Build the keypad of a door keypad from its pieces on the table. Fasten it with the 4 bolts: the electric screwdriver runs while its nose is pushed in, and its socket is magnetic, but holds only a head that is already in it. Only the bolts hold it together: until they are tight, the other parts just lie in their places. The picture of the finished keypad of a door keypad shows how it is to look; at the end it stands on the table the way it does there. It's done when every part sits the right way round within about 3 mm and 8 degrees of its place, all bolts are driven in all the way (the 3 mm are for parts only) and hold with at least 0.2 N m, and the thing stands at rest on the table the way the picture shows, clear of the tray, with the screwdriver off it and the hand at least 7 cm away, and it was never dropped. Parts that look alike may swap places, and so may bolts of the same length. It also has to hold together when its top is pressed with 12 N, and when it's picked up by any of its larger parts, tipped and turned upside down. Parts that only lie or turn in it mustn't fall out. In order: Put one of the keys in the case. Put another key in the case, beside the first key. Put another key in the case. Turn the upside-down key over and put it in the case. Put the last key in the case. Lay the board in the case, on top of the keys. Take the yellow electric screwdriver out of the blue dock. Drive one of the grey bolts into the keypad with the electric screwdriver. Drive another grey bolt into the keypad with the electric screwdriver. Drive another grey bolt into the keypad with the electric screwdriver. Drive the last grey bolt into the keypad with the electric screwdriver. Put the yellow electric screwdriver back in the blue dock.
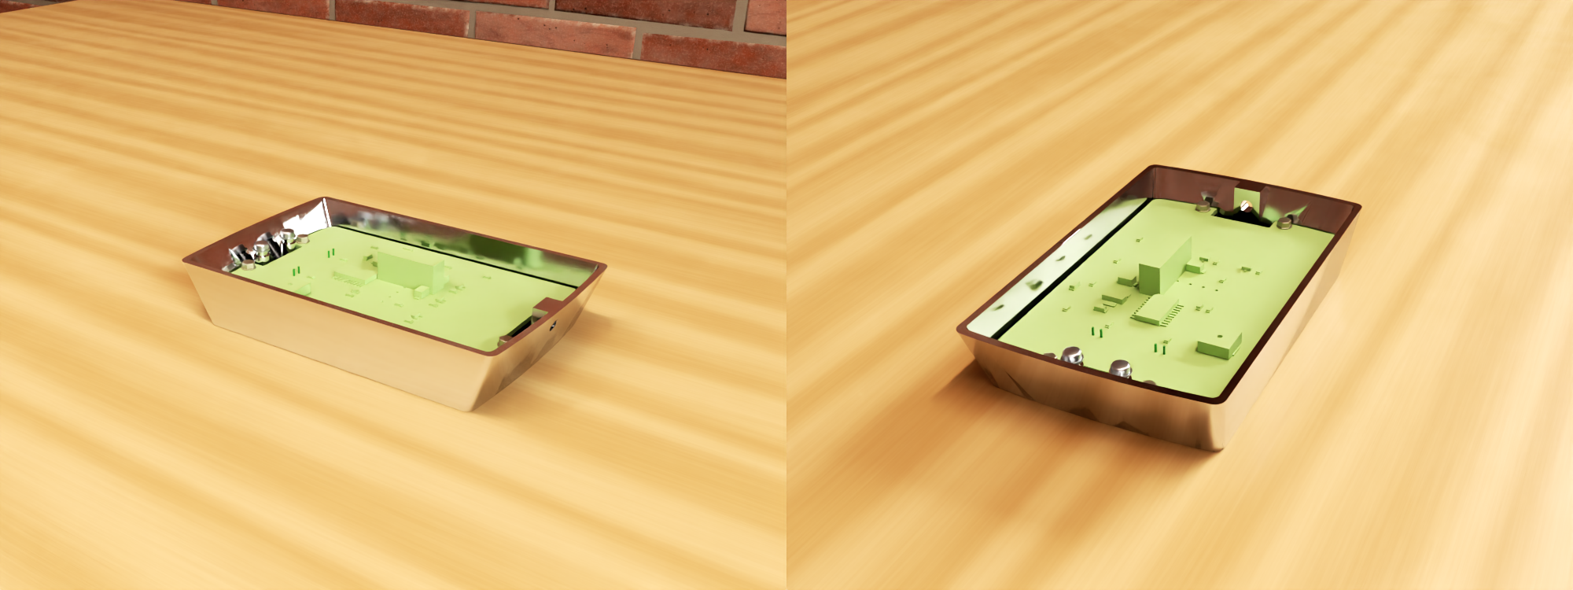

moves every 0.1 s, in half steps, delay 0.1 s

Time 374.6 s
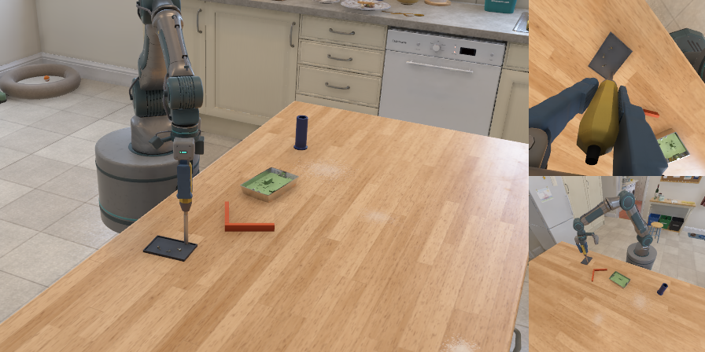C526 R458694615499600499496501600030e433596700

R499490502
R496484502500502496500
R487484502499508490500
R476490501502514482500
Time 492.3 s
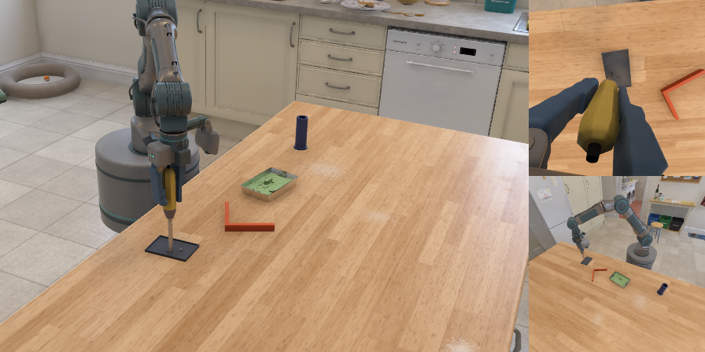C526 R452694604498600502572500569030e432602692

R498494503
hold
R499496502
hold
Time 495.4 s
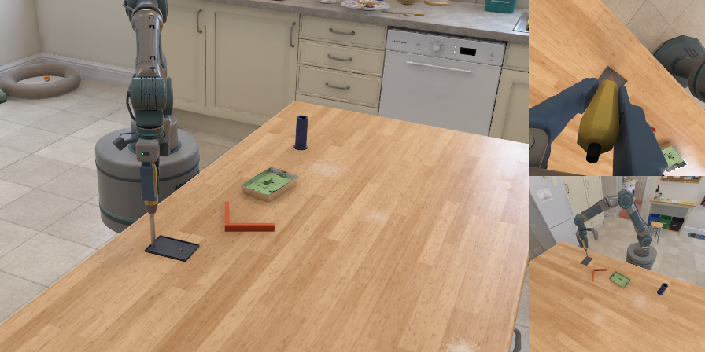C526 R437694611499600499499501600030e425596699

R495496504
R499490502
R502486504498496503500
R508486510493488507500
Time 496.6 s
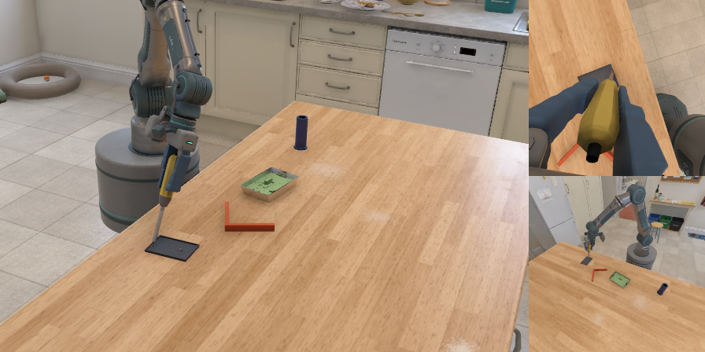C526 R444695622473591469444511582030e432588717

R522516533485462540500
R520520532486464541500
R519522531487464544500
R519526526488468546500
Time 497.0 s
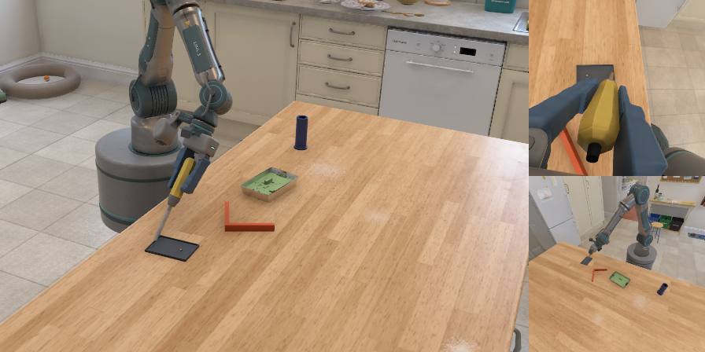C526 R449700629459577451423499563030e437587721

R520528524488470549500
R521530523492472551500
R520530522492474551500
R516532519492478554500
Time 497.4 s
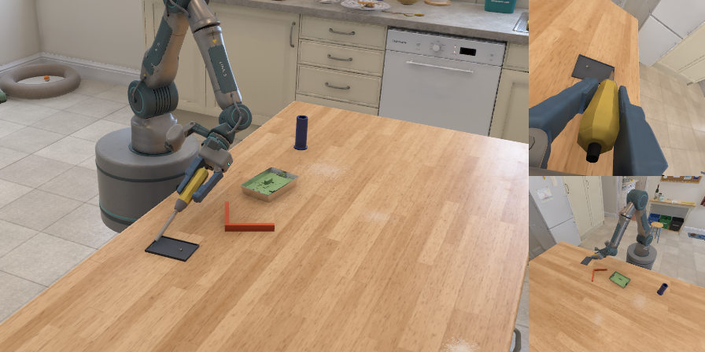C526 R453706633448556435415474546030e449592717

R511530516493482552500
R509524512495486542500
R504516509496490528500
hold
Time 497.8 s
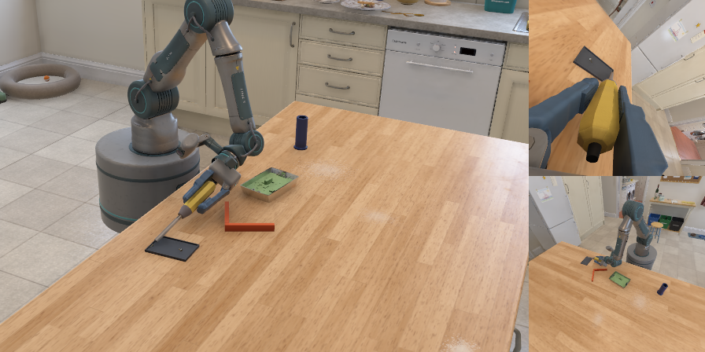C526 R456713636441534426423449538030e465603710

hold
hold
hold
hold
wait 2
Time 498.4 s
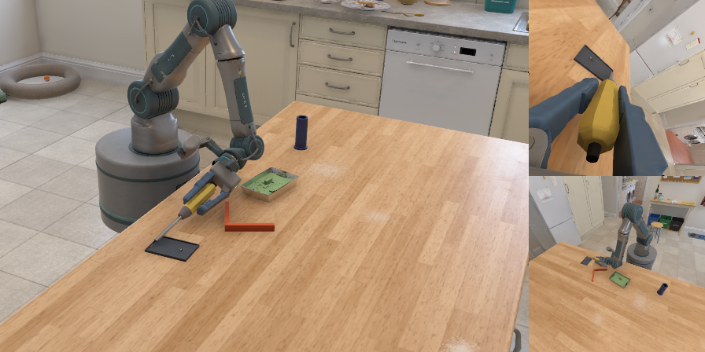C526 R456713636441532426424446537030e467605709

R501498503
R499502502
R497506501
R494506501
R494504501
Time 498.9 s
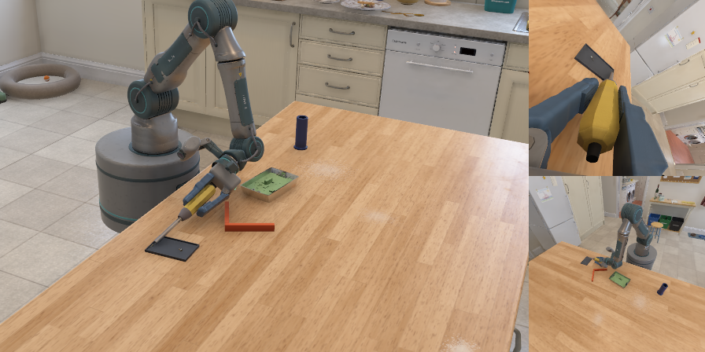C526 R456715636441532426424446537030e468606708

R493502500
R491500499
R492500497
R492498495
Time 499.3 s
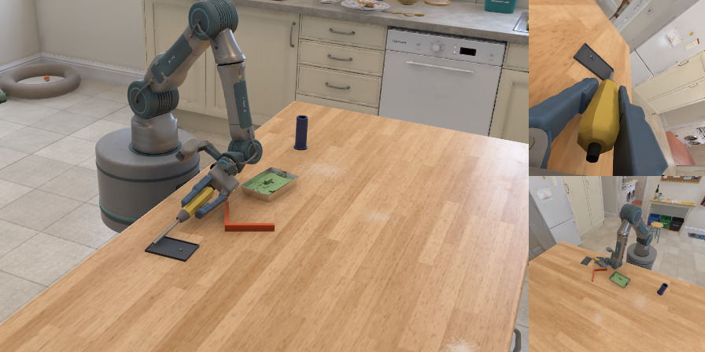C526 R455715635441530425424446537030e468607707

R493498493
R492498490
R494498491
R493498493
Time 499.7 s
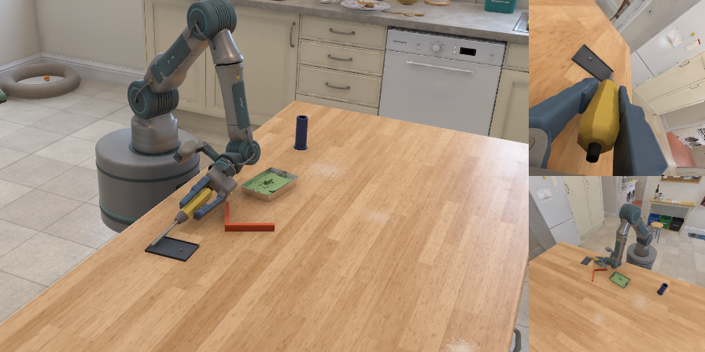C526 R454715633442530425424446537030e467607706

R495498497
hold
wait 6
R497498501
R497498498
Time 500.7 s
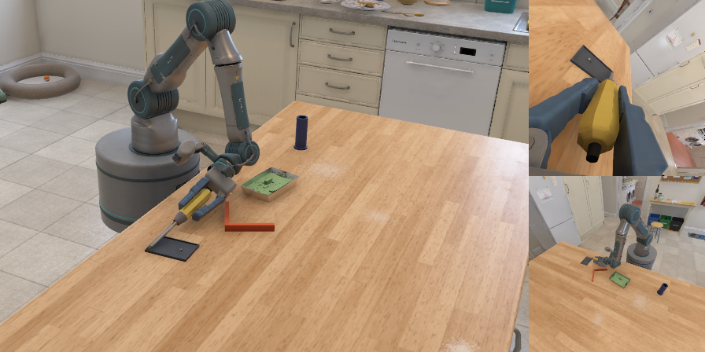C526 R453715632442530425424447537030e467607705

R496498495
R496498495
R497498498
R496500500
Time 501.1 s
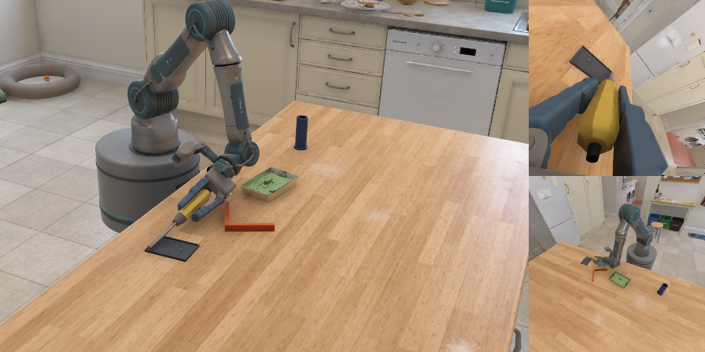C526 R453715631442530425424447537030e466607704

R494500499
hold
R493500496
hold
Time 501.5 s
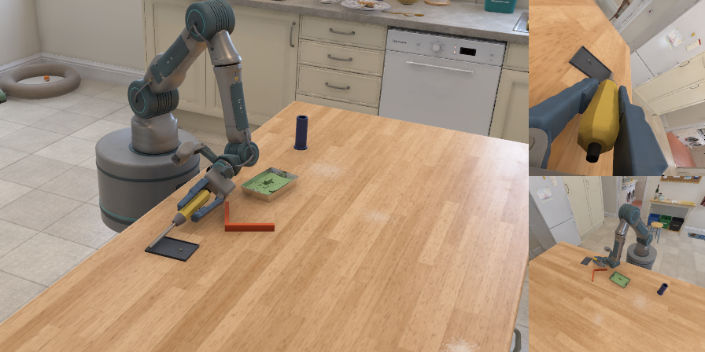C526 R453715631442530425424446537030e466607704

R492502495
R490502496
R492502495
hold
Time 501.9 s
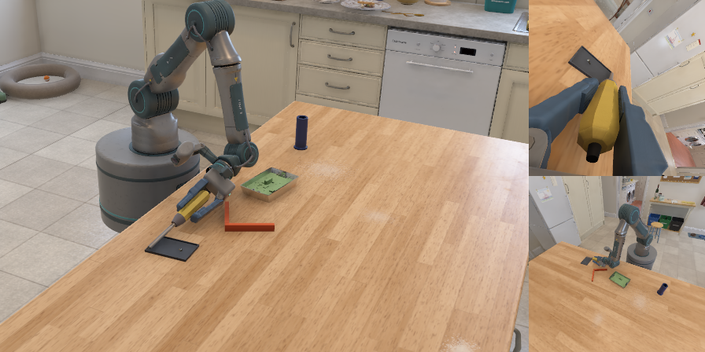C526 R452716630442530425424446537030e466607704

hold
hold
hold
hold
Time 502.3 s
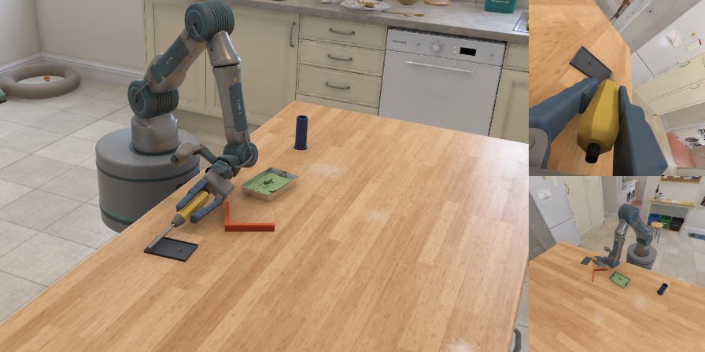C526 R452716630441530425424446537030e466608703

hold
hold
hold
hold
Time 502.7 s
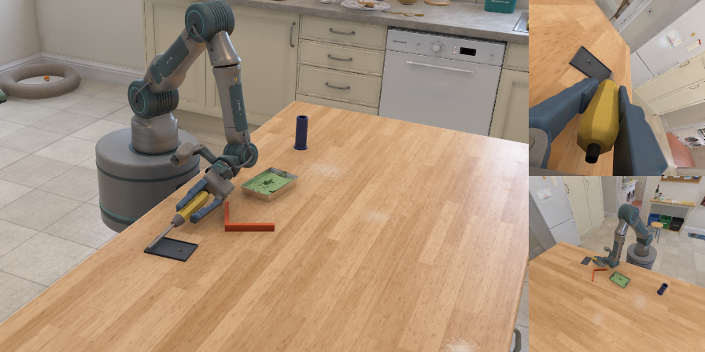C526 R452716630442530425424446537030e466608703

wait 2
R496498502
R499492502
R501478503508502495500
R500462500515504488500
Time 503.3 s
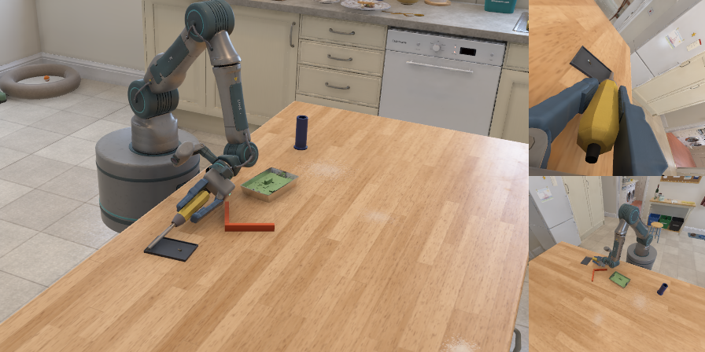C526 R452715630442531425424446537030e466607704

R496442495521504478500
R493434489526506466500
R492436486524510458500
R495446485519516455500
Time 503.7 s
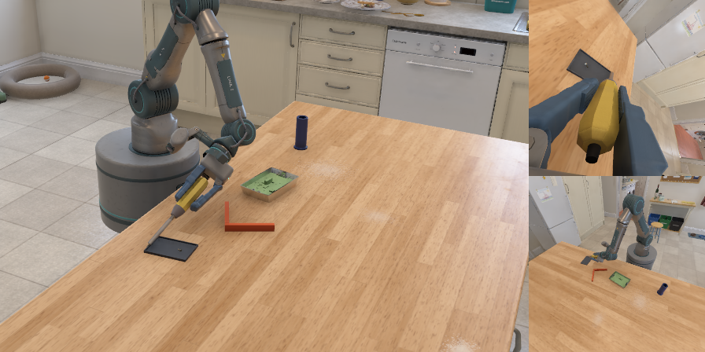C526 R451706628445550433418452532030e453595713

R497456486516520456500
R497460486516522456500
R494464482518524457500
R493468481519526458500
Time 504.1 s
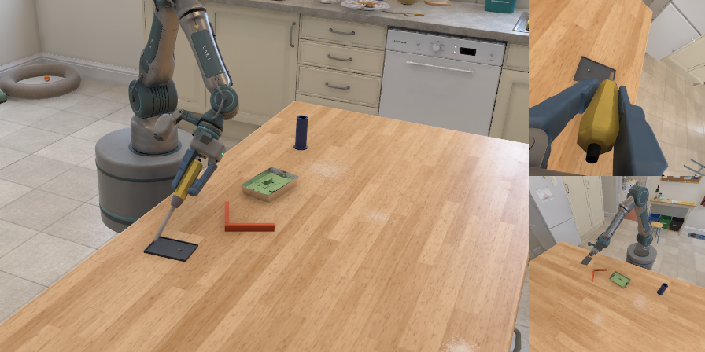C526 R450697625457574449411475538030e439588720

R492472479520528461500
R492474479522530462500
R492476479523532463500
R491478476524532465500
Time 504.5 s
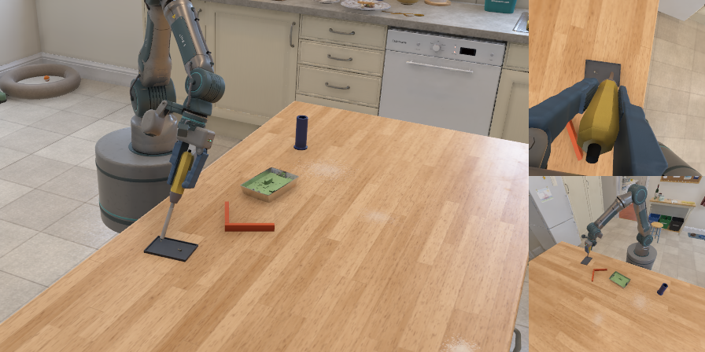C526 R449692620473591469416494553030e433588717

R491482476526532466500
R493488477526530469500
R493490481522524476500
R495494490515518483500
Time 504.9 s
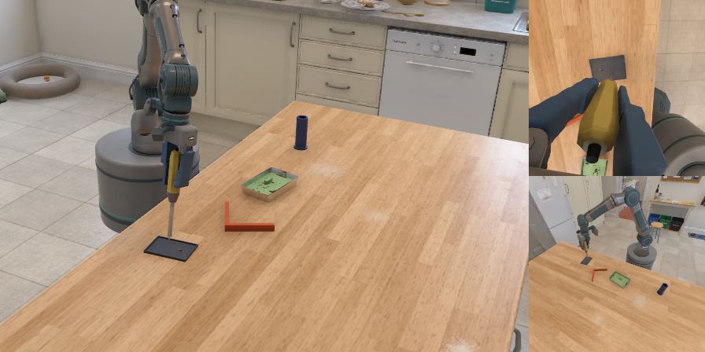C526 R448689615492599491429501570030e430592707

R497494498
hold
hold
R499496502500500500500
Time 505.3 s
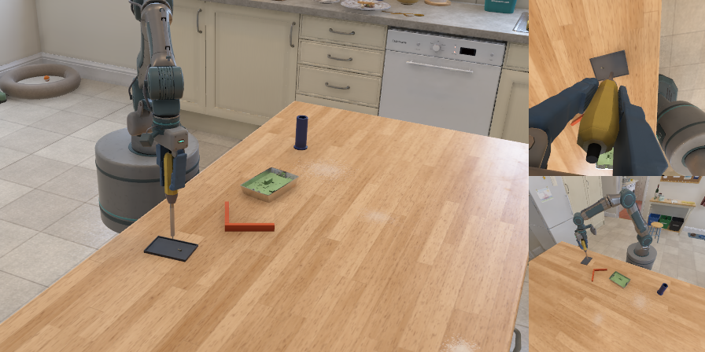C526 R447688613499600499435500576030e429594703

hold
hold
hold
hold
hold
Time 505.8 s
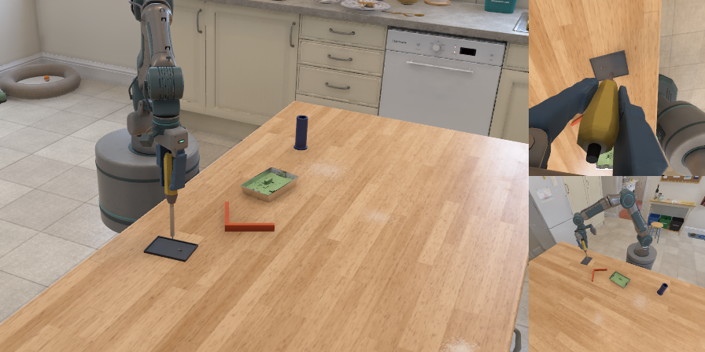C526 R447688613499600499435500576030e429594702

hold
hold
hold
hold
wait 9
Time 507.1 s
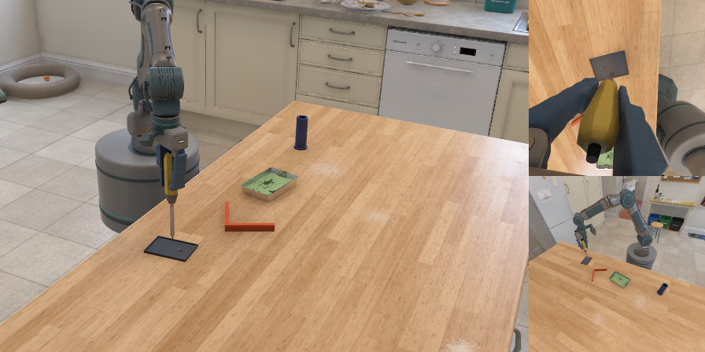C526 R447688613499600499435500576030e429594702

hold
hold
hold
hold
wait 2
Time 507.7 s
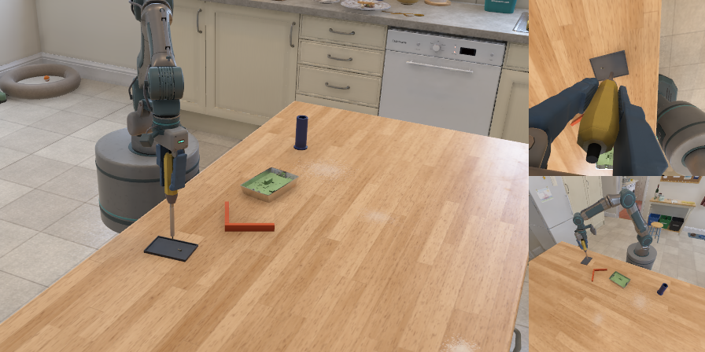C526 R447688613499600499435500576030e429594702

hold
hold
hold
hold
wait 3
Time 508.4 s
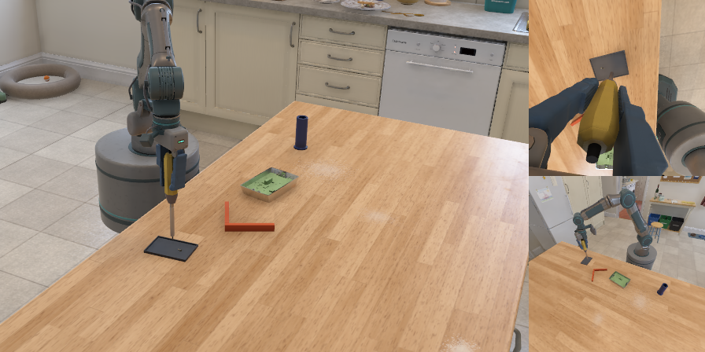C526 R447688613499600499435500576030e429594702

hold
hold
hold
hold
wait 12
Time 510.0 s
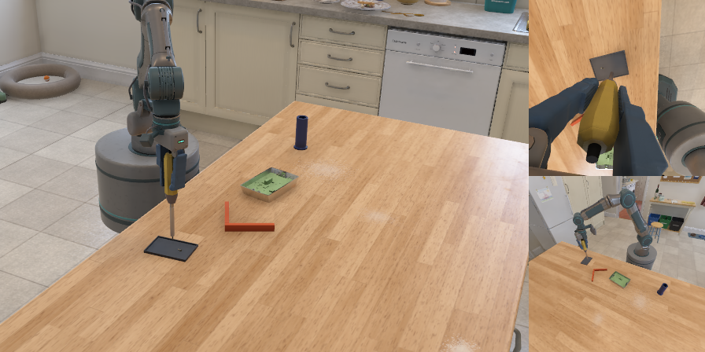C526 R447688613499600499435500576030e429594702

hold
hold
hold
hold
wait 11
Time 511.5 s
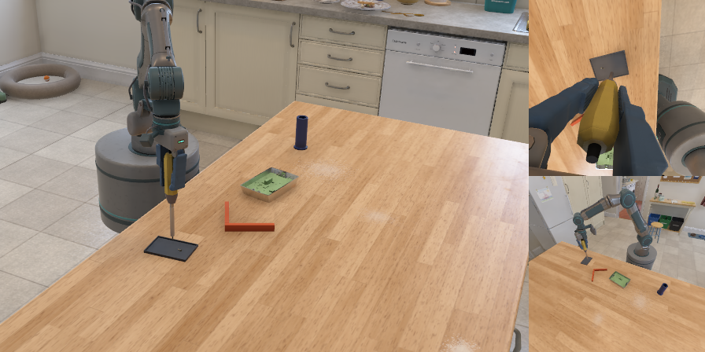C526 R447688613499600499435500576030e429594702

hold
hold
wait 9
R501492503
R501484506
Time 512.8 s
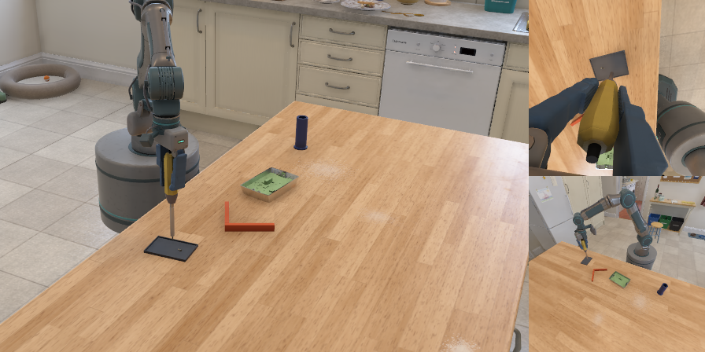C526 R447688613499600499435500576030e429594702

R506474513
R521468530
R539470550
R555480567500498500500
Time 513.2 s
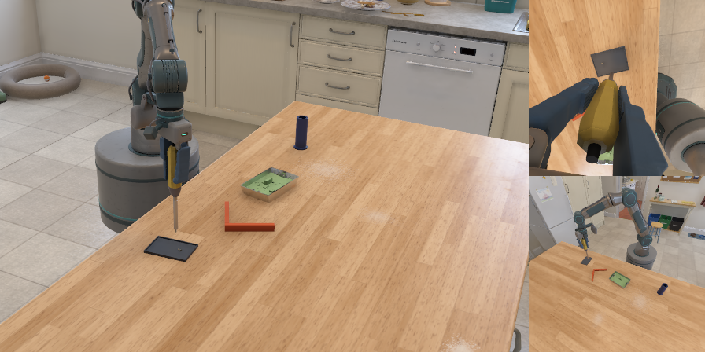C526 R450684617499600499435500576030e429593705

R565490578
R569494586
R571494587501498498500
R571494587
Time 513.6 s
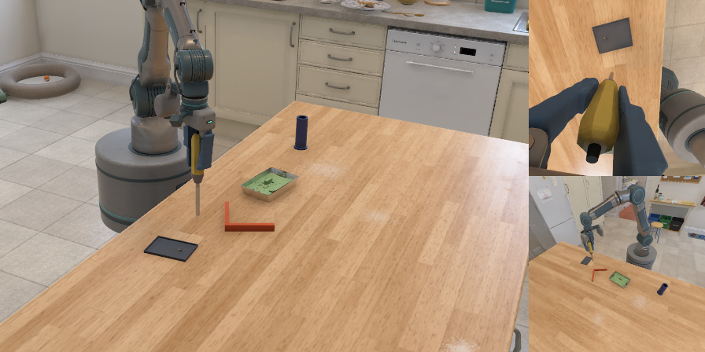C526 R463683633498600498434500575030e432588716

R571496587501498498500
R573496588501498498500
R573496588
R573496588501498498500
